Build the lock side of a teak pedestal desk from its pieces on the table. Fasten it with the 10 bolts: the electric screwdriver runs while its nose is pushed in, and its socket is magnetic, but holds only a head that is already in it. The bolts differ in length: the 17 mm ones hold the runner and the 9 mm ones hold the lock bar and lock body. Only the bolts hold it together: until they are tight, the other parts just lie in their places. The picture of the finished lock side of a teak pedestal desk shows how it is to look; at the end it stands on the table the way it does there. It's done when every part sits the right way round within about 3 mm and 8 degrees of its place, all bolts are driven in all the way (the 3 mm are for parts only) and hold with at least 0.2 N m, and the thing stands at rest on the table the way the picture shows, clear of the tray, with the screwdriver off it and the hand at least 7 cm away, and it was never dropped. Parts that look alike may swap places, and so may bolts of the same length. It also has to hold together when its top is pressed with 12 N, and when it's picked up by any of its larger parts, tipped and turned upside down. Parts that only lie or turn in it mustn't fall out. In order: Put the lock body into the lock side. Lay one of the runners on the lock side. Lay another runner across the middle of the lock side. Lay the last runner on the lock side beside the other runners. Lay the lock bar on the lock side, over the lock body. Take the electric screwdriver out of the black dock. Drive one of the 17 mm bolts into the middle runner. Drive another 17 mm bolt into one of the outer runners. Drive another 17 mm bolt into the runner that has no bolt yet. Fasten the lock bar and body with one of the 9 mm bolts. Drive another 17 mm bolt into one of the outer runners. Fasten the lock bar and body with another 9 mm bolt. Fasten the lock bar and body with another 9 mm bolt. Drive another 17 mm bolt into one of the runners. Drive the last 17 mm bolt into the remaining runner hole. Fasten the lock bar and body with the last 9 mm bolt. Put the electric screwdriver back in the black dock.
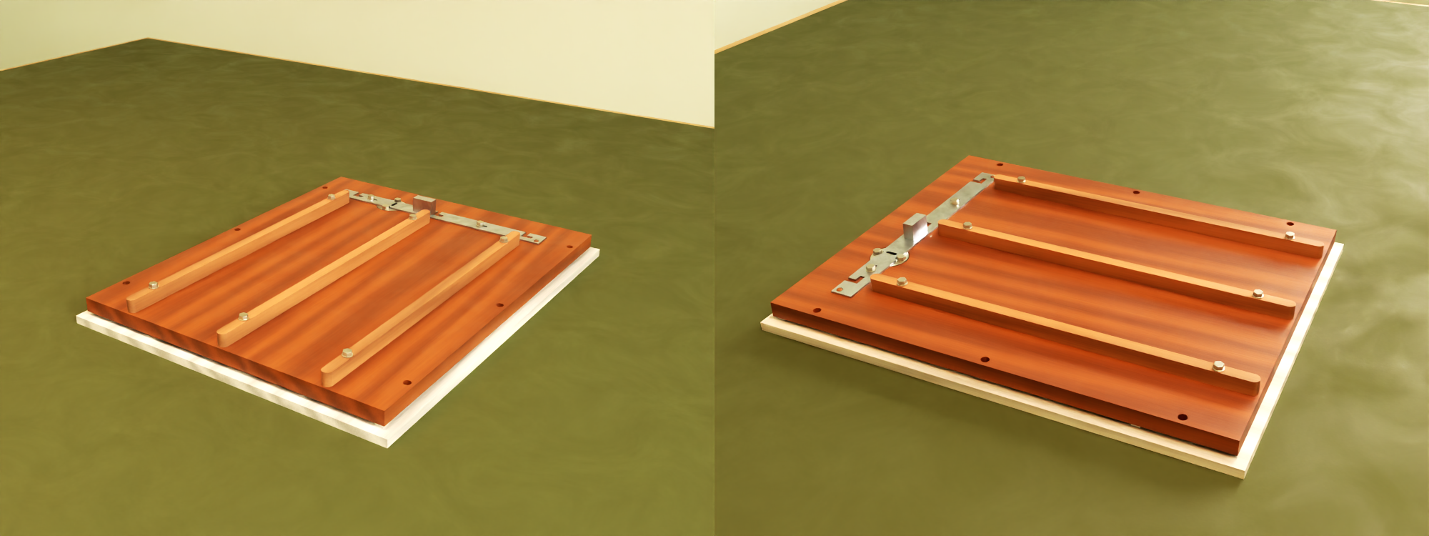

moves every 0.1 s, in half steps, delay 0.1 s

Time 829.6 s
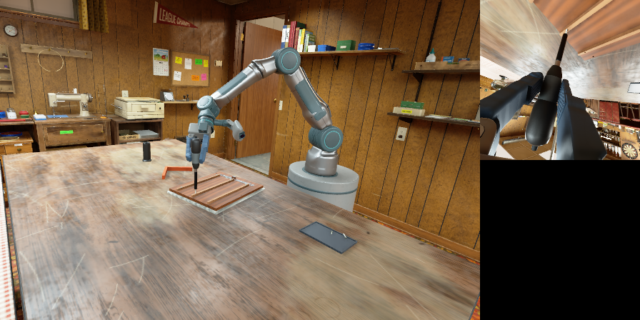C517 R468575485498568426600499496030e547479553

R503496499
hold
hold
hold
hold
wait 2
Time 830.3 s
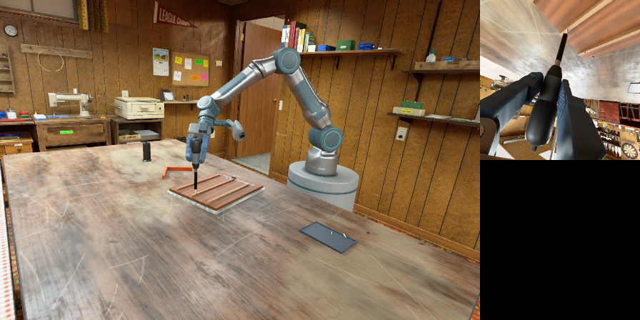C517 R468575485498568426600499496030e547479553

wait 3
R506496499
R506498499
R506498499
R506496499
R507496500
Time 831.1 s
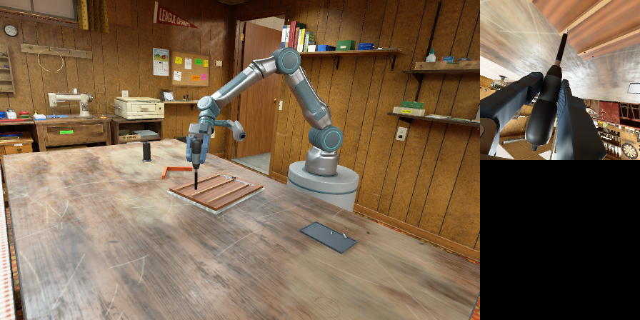C517 R468576484498568426600499496030e547479553

R506496502
R503498502
R500498500
R499500497
hold
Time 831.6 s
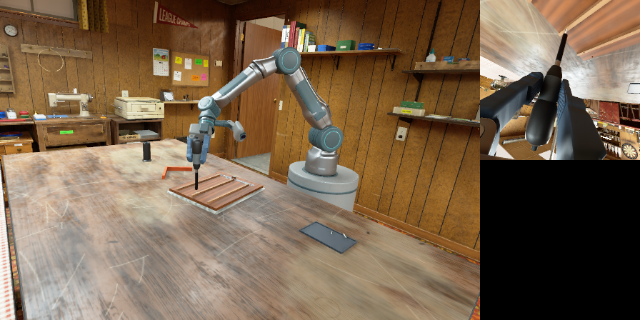C517 R468576484498568426600499496030e547479552

R502498501
hold
R502498501
R502498501
hold
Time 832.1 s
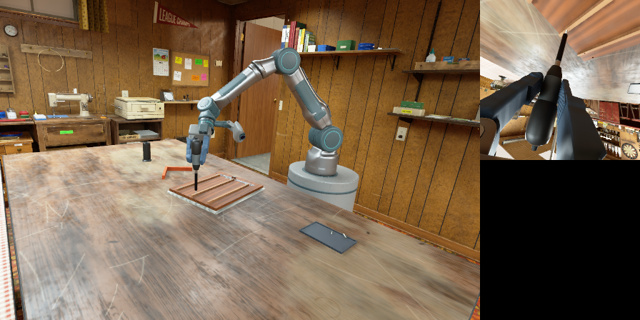C517 R468577484498568426600499496030e546480552

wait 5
R504496501
R504498501
R504500501
hold
R502500501
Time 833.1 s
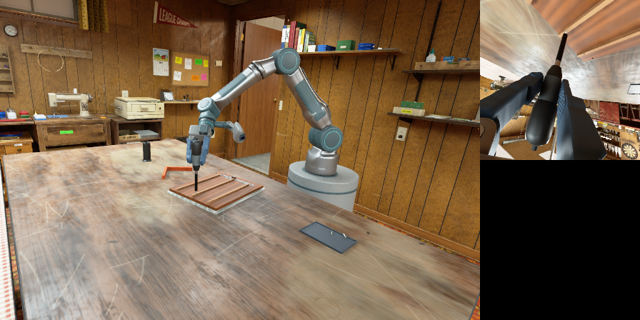C517 R469577484498568426600499496030e546480552

hold
R502500501
R503500499
R503500499
R502500501
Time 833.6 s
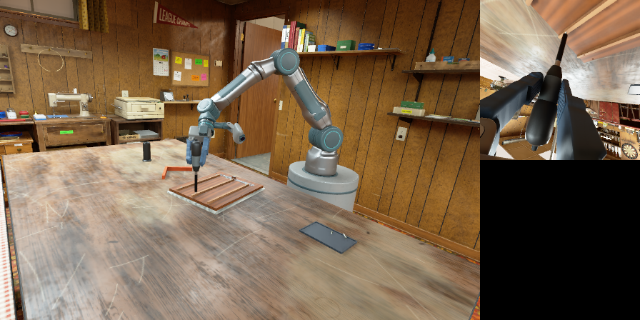C517 R468578484498568426600499496030e546480552

R502496501
hold
hold
hold
hold
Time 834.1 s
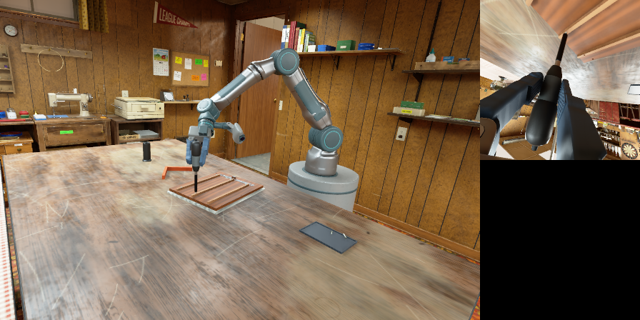C517 R468578485498567426600499496030e546480552

hold
hold
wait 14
R503500499
R503504499
R503506499
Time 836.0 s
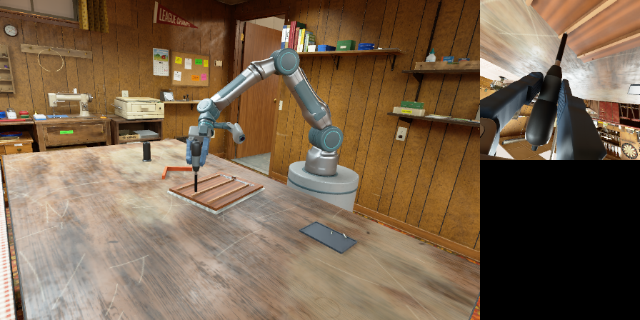C517 R468578484498567426600499496030e545480552

R503506499
hold
R504504498
hold
R506504499
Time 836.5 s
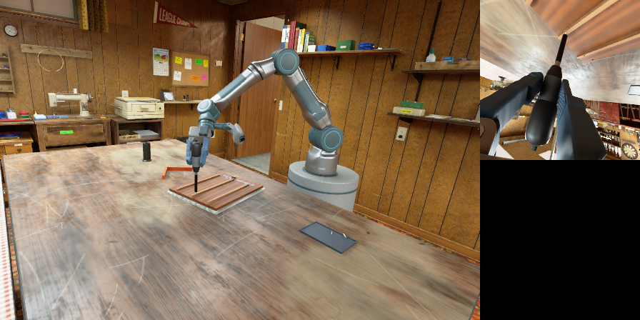C517 R468578484498568426600499496030e545480552

R504504501
R503504502
R501504503
hold
R500504500
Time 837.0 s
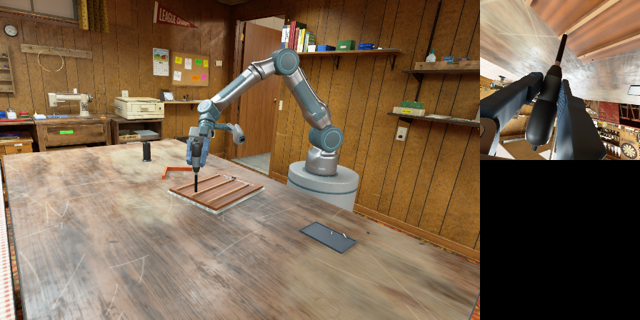C517 R468579485498567426600499497030e545481552

hold
R499504497
R502504497
hold
R504502498
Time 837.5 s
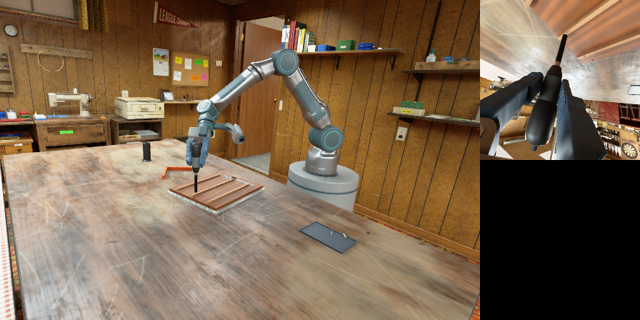C517 R468579484498568426600499496030e545481552

R503504499
hold
hold
R503504499
hold
